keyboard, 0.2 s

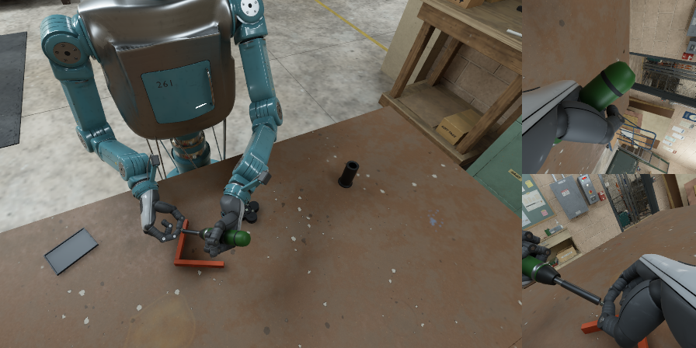R -178 644 309, 87 39 -29, -32 1 -95, 0, tips 17 41 105, 19 52 108, 7 44 67. L -105 518 217, -63 -42 -66, -15 -76 63, 0, tips 35 -64 102, 20 -38 67, 5 -38 66. Base. Camera 744, 2 79 61, 100 -3 0

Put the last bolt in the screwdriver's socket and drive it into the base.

R> d2 r1 s1 i1 l1
